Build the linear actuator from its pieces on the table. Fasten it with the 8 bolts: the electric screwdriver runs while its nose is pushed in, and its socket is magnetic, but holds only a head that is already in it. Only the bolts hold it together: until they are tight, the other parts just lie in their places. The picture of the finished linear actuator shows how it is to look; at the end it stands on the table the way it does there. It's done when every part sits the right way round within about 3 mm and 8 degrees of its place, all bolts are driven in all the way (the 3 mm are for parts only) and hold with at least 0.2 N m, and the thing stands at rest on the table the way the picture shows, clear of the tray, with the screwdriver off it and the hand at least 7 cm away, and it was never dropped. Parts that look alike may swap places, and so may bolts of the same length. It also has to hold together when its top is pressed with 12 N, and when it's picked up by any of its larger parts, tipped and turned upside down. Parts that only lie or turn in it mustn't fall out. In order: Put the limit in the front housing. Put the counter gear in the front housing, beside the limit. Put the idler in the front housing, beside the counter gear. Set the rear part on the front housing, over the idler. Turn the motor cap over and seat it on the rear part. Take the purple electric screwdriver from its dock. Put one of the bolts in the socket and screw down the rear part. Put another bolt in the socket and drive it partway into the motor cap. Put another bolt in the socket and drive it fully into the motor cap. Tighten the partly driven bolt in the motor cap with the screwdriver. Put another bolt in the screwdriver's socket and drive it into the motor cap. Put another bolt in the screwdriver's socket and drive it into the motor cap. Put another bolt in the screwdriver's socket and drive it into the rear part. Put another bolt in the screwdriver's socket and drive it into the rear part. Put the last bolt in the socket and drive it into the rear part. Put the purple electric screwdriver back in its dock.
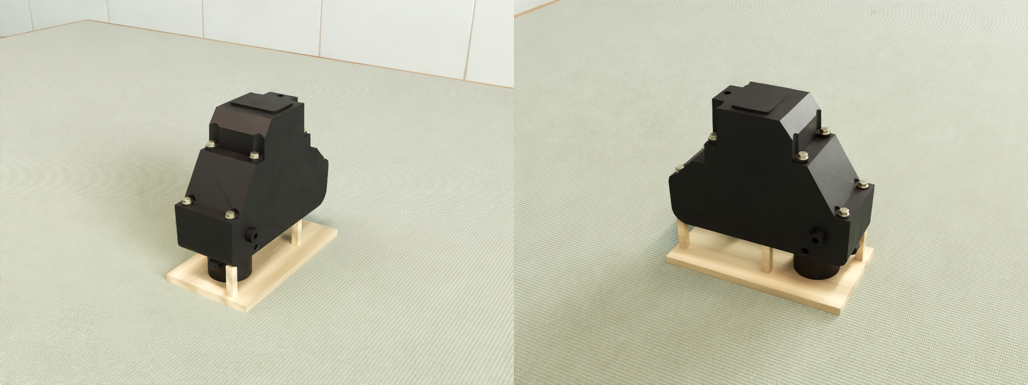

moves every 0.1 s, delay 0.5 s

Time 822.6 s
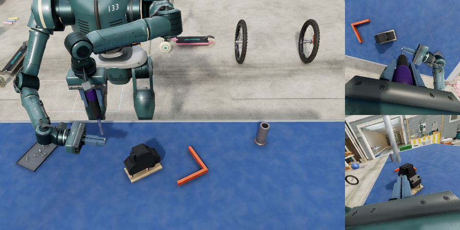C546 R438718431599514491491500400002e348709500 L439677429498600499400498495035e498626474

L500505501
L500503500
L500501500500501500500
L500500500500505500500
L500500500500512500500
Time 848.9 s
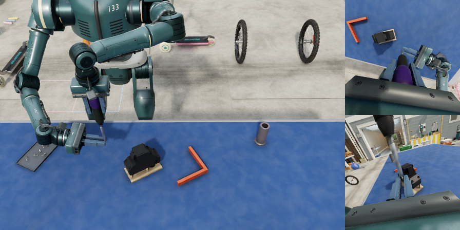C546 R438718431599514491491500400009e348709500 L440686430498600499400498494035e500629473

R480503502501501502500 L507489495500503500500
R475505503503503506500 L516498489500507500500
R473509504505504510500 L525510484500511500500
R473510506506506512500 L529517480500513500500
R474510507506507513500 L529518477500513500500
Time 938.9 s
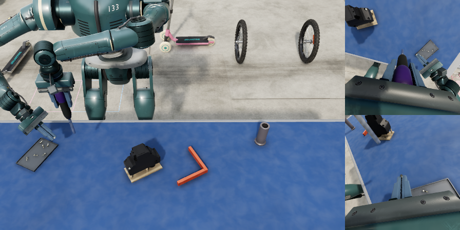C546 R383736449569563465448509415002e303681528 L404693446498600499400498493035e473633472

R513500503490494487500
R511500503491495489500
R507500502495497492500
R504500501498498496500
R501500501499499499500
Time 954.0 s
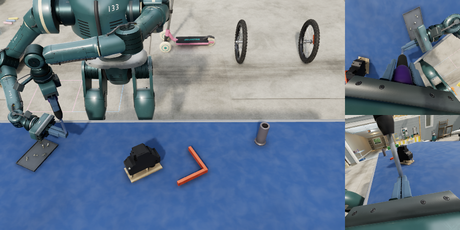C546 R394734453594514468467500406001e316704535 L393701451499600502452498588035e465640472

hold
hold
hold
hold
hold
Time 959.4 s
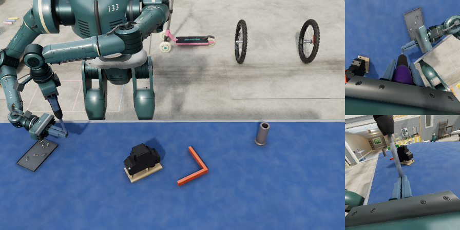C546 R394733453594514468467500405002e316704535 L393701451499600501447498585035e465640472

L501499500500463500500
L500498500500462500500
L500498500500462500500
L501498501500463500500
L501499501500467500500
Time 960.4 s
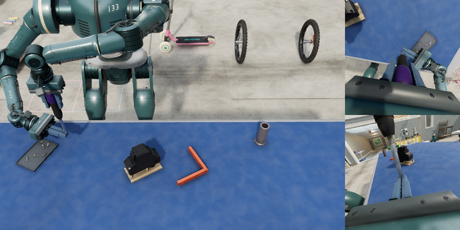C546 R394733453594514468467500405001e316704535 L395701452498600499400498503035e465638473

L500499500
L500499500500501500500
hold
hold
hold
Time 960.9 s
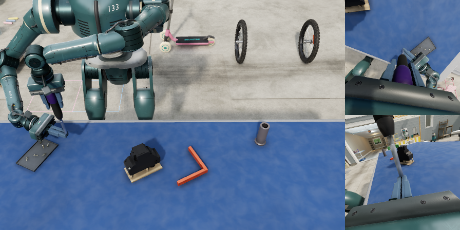C546 R394733453594514468467500406002e316704535 L395702452498600498401498484035e466638473

hold
hold
hold
hold
hold
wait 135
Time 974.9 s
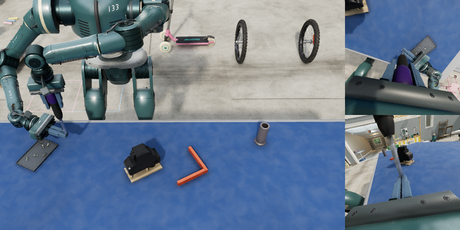C546 R394733453594514468467500406002e316704535 L395702452498600498401498487035e466638473

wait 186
R500500501500500500514
R500500501500500500508
R500500500
hold
R500501500
R498501501 L501497501
R492500502 L503492500
R484500503500499501500 L506485499500501500500
R481502503499498504500 L515483497500504500500
R483504501499496508500 L528486494500507500500
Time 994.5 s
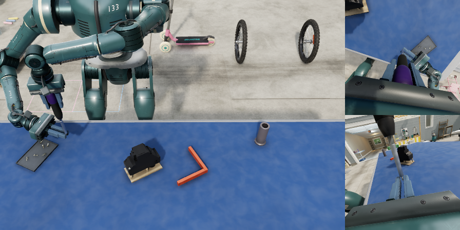C546 R394733453594514468467500406009e316704535 L395702452498600498401498487035e466638473

R487505498499494512500 L539489491500509500500
R490505496498493515500 L543491489501511500500
R491506495498493516500 L543492488501511500500
R492505495498493516500 L543492488500511500500
R491505495498493516500 L543492488500511500500
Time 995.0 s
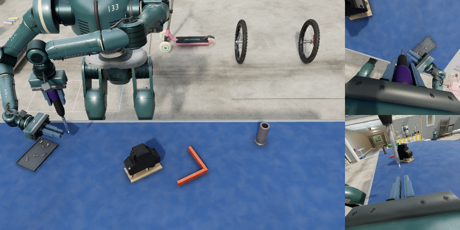C546 R387734454594518470469498405009e314702536 L400696451498600498400498491035e469635472

R491505495498492516500 L544494490500511500500
R490506494498492516500 L545495490500511499500
R490505494498493516500 L546495489500511499500e535498509
R489505494498493517500 L547494489500511500500
R489505495498493517500 L545493491500511500500
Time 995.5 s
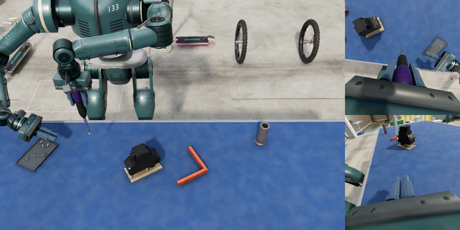C546 R383737452588543481484488402009e310695529 L423692444497600499401497511035e491633471

R490504495498492516500 L545493492500511500500
R490504494498492516500 L546492491500511500500
R489504494498493516500 L546493490500511500500
R489504494498493516500 L542496491500510499500
R489504493498493516500 L532501493500508499500
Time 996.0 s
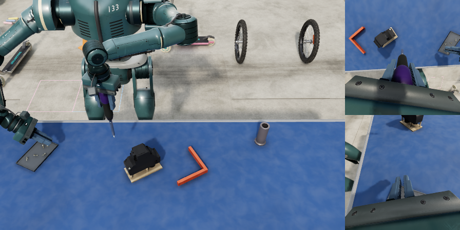C546 R379741449575566489501483401009e309690521 L446690439498600500405498530035e511633475

R489504493498492516500 L520508496500505500500
R488503493499492516500 L510510498
R489503493498493516500 L503506500500501500500
R488503493498493516500 L500502500
R488502494498493516500
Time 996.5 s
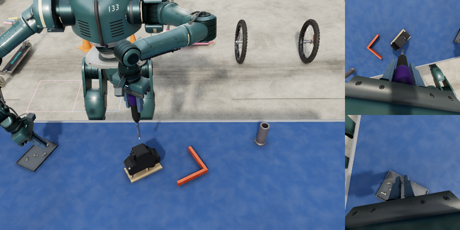C546 R373744446550587496522483404009e311687514 L472687433498600500413498550035e527635482

R488501493498493516500
R490501494498494514500
R492501495499495510500
R496501498499497506500
hold
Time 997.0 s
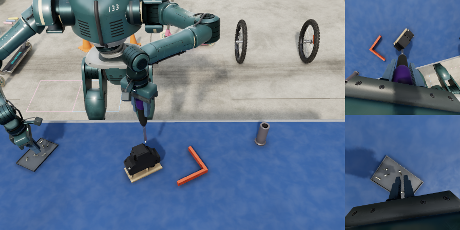C546 R367747443522598498539490409009e315685506 L475691432498600500415498553035e531637483

R500500500500500501500
hold
hold
hold
hold
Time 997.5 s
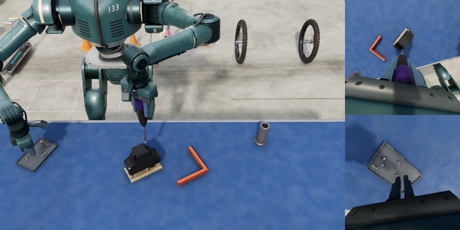C546 R363748441503600497549496413009e318684501 L475691432498600500415498553035e531637483

hold
hold
hold
hold
hold
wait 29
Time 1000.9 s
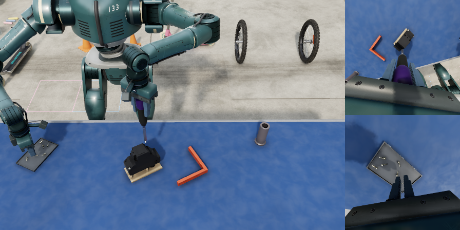C546 R363748441503600497549496413009e318684501 L475691432498600500415498553035e531637483

hold
hold
hold
hold
hold
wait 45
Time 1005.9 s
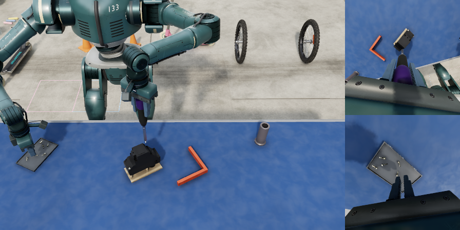C546 R363748441503600497549496413009e318684501 L475691432498600500415498553035e531637483

hold
hold
hold
hold
hold
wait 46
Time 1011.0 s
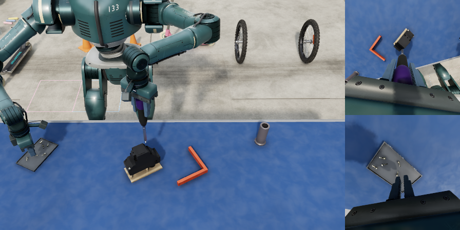C546 R363748441503600497549496413009e318684501 L475691432498600500415498553035e531637483

hold
hold
hold
hold
hold
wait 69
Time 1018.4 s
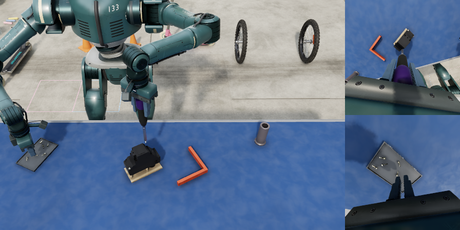C546 R363748441503600497549496413009e318684501 L475691432498600500415498553035e531637483

hold
hold
hold
hold
hold
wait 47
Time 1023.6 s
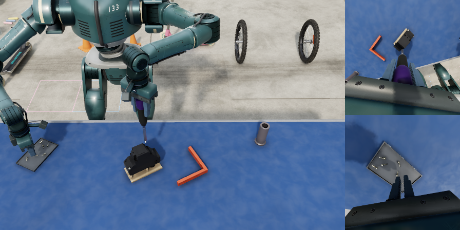C546 R363748441503600497549496413009e318684501 L475691432498600500415498553035e531637483

hold
hold
hold
hold
hold
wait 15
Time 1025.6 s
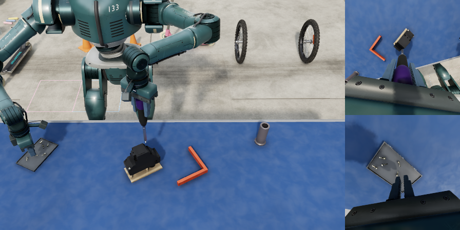C546 R363748441503600497549496413009e318684501 L475691432498600500415498553035e531637483

hold
hold
hold
hold
hold
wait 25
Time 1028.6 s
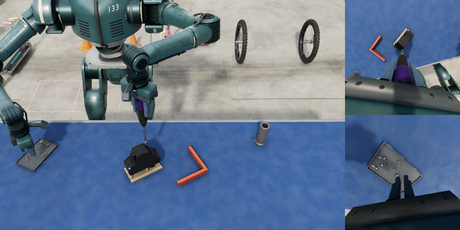C546 R363748441503600497549496413009e318684501 L475691432498600500415498553035e531637483

hold
hold
hold
hold
hold
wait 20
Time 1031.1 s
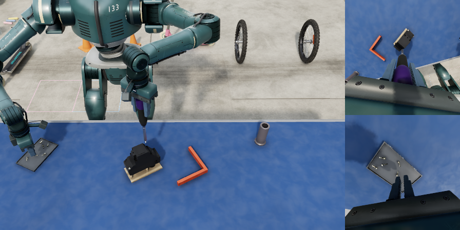C546 R363748441503600497549496413009e318684501 L475691432498600500415498553035e531637483

hold
hold
hold
hold
hold
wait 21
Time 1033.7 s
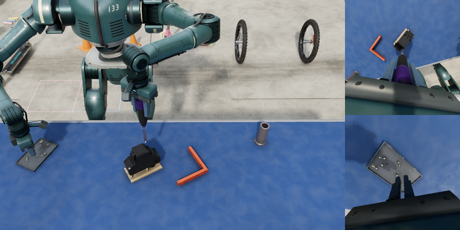C546 R363748441503600497549496413009e318684501 L475691432498600500415498553035e531637483

hold
hold
hold
hold
hold
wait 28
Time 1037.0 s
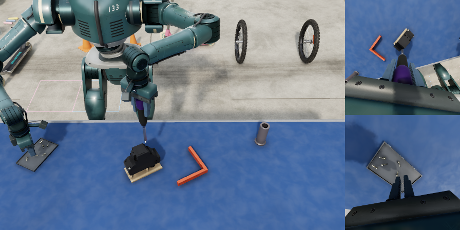C546 R363748441503600497549496413009e318684501 L475691432498600500415498553035e531637483

hold
hold
hold
hold
hold
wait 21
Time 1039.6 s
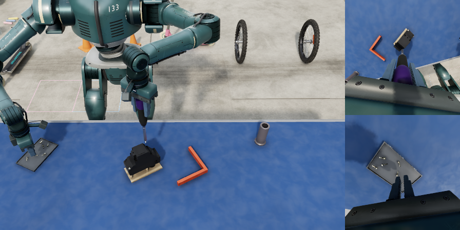C546 R363748441503600497549496413009e318684501 L475691432498600500415498553035e531637483

hold
hold
hold
hold
hold
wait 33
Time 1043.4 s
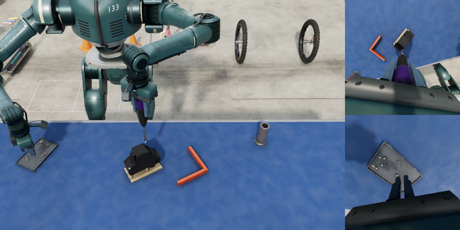C546 R363748441503600497549496413009e318684501 L475691432498600500415498553035e531637483

hold
hold
hold
hold
hold
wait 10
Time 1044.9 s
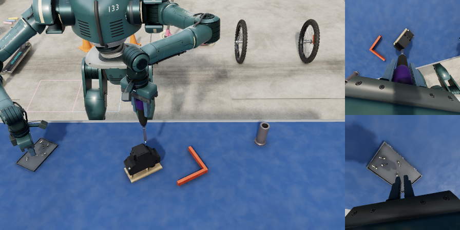C546 R363748441503600497549496413009e318684501 L475691432498600500415498553035e531637483

hold
hold
hold
hold
hold
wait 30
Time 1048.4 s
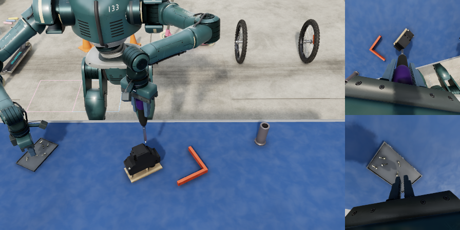C546 R363748441503600497549496413009e318684501 L475691432498600500415498553035e531637483

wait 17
L500500501
L500501501
L501503500
L500505500
L500505500
L501505501
L501505501
L501504500
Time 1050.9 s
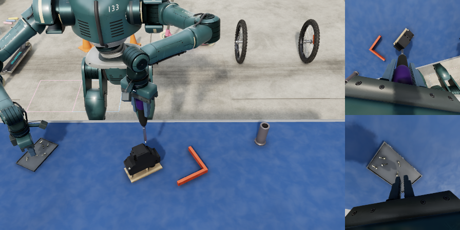C546 R363748441503600497549496413009e318684501 L475691432498600500415498553035e531638483

L500503500
L500504501
L500504501
L500502500e499497500
L500501499
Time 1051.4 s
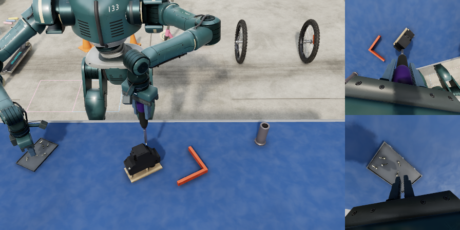C546 R363748441503600497549496413009e318684501 L476694432498600500415498553035e531639483

L499501499
L500502500
L500502500
L500501500
L499501501
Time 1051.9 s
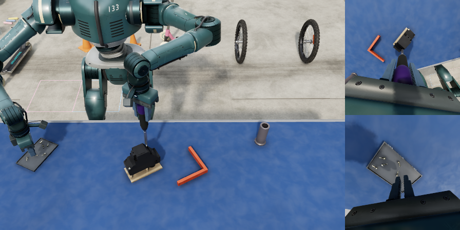C546 R363748441503600497549496413009e318684501 L476697432498600501415498553035e531639483

L500502501
L500502500
L500502500
L500502500
L500499500
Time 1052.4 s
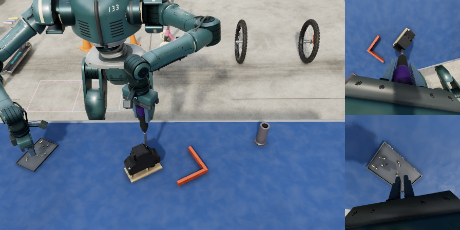C546 R363748441503600497549496413009e318684501 L476698432498600500415498553035e531640483

hold
hold
hold
hold
hold
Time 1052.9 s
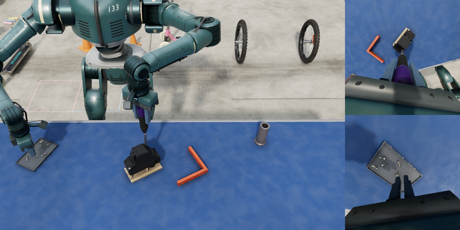C546 R363748441503600497549496413009e318684501 L476699432498600500415498553035e531640483

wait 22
L500500500
L500501500
L500503500
L500504499
L501505500
L501506500
hold
hold
hold
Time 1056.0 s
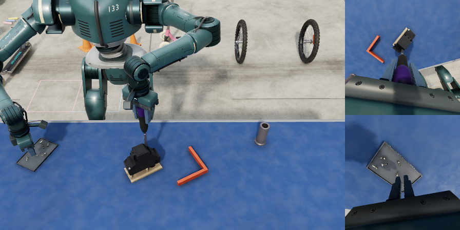C546 R363748441503600497549496413009e318684501 L476699432498600500415498553035e531640483

hold
hold
hold
hold
hold
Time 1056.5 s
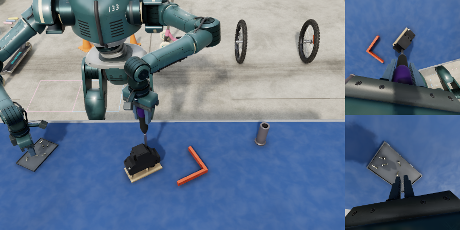C546 R363748441503600497549496413009e318684501 L476700432498600500415498553035e531641483

hold
hold
hold
hold
hold
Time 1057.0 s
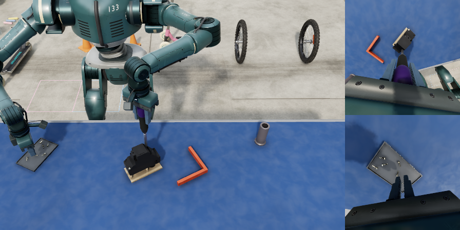C546 R363748441503600497549496413009e318684501 L476700432498600500415498553035e531641483

hold
hold
hold
hold
hold
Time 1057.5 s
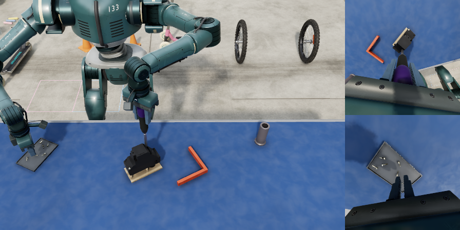C546 R363748441503600497549496413009e318684501 L476700432498600501415498553035e531641483

hold
hold
hold
hold
hold
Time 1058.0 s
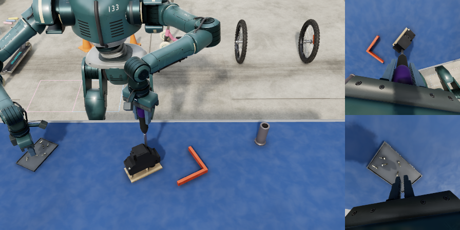C546 R363748441503600497549496413009e318684501 L476700432498600501415498553035e531641483

hold
hold
hold
hold
hold
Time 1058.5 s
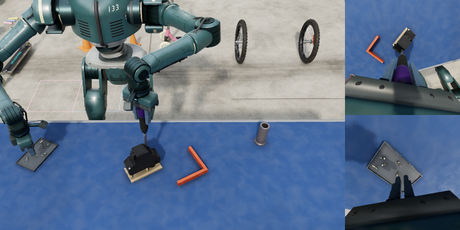C546 R363748441503600497549496413009e318684501 L476700432498600501415498553035e531641483

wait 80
R501501500
R503503501500499500500
R506507504500497500500
R509511506500495500500
R511513506500494500500
R510513505500495500500
R507512504
R502510501500499500500
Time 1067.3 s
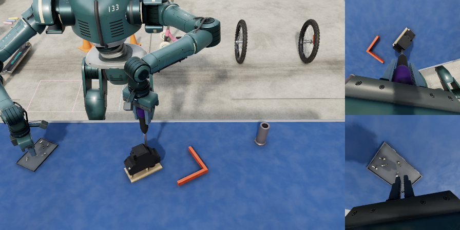C546 R363749441503600497549496413009e318684501 L476700432498600500415498553035e531641483

R500507500
R500505499
R501503499
hold
R501501500500500500496
